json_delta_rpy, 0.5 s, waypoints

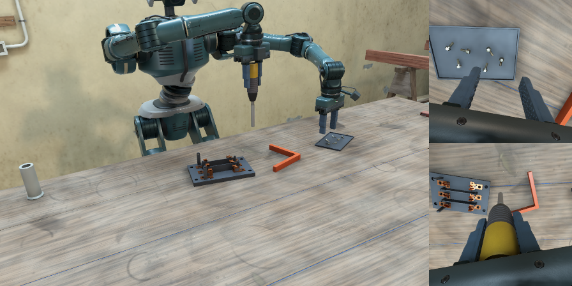R 450 114 272, -1 0 -100, -18 98 0, 35. L 492 404 69, 0 0 -100, 25 -97 0, 55. Base. Camera 1364 -434 529, -84 37 -40, 43 90 -6

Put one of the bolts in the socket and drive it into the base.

{"right": {"position": {"x": -0.1, "y": 0.0, "z": 1.1}, "grip": 0.18}, "left": {"position": {"x": -2.9, "y": -2.8, "z": -24.1}, "rotation": {"roll": -0.2, "pitch": 0.1, "yaw": 2.8}, "grip": 0.12}, "base": {"forward": 0.1, "left": 0.0, "turn_left": 0.0}}
